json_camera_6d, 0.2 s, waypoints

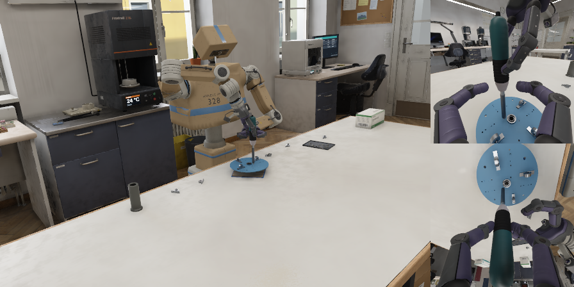R 167 -48 1590, 46 79 40, -33 -27 90, 24, tips 0 -20 145, 0 20 146. L 172 -29 1625, -5 31 -95, -100 4 6, 44, tips 0 31 130, 0 -30 131. Base. Camera 643, -7 -95 -31
{"right": {"position": [0.167, -0.048, 1.590], "rotation": [-0.825, 0.546, -0.145, -0.334, -0.265, 0.904], "gripper": 0.024, "thumb": [0.000, -0.020, 0.145], "index": [0.000, 0.020, 0.146]}, "left": {"position": [0.172, -0.029, 1.625], "rotation": [-0.060, -0.951, -0.302, -0.997, 0.043, 0.064], "gripper": 0.044, "thumb": [0.000, 0.031, 0.130], "index": [0.000, -0.030, 0.131]}, "base": [0.000, 0.000, 0.000]}

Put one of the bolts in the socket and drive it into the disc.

{"right": {"position": [0.167, -0.049, 1.590], "rotation": [-0.825, 0.547, -0.144, -0.334, -0.266, 0.904], "gripper": 0.009, "thumb": [0.000, 0.007, 0.132], "index": [0.000, -0.021, 0.123]}, "left": {"position": [0.172, -0.028, 1.617], "rotation": [-0.060, -0.951, -0.302, -0.997, 0.043, 0.064], "gripper": 0.044, "thumb": [0.000, 0.030, 0.131], "index": [0.000, -0.030, 0.131]}, "base": [0.000, 0.000, 0.000]}
